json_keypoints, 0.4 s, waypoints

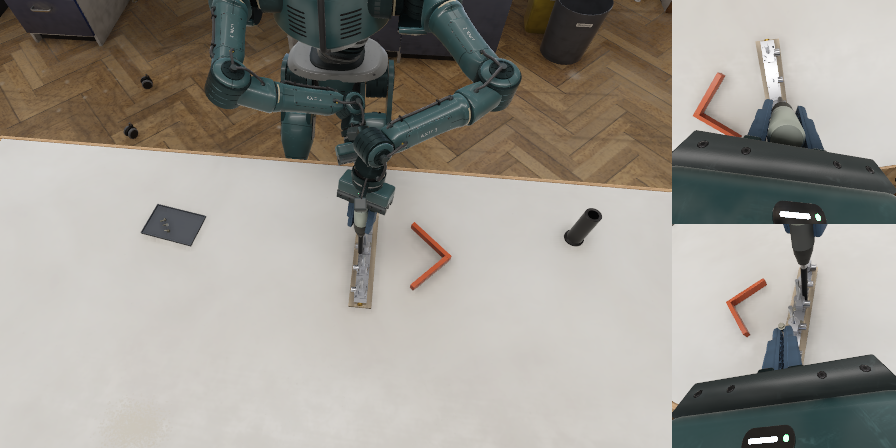R 419 137 112, 76 30 -58, 36 -93 -1, 3. L 556 131 168, 25 -8 -97, -33 -94 0, 32. Base. Camera 1078 169 1035, -51 -9 -86, -12 99 -3
{"right": {"points": [327.6, 101.0, 180.9, 414.9, 147.2, 111.9, 423.0, 126.1, 111.6]}, "left": {"points": [526.5, 141.0, 283.6, 547.3, 106.5, 167.7, 564.7, 155.4, 167.8]}, "base": [0.0, 0.0, 0.000]}

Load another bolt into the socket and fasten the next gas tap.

{"right": {"points": [327.8, 101.3, 174.6, 415.6, 146.2, 105.4, 422.6, 127.5, 105.2]}, "left": {"points": [525.7, 141.3, 284.9, 551.7, 121.6, 169.0, 558.4, 140.5, 169.0]}}
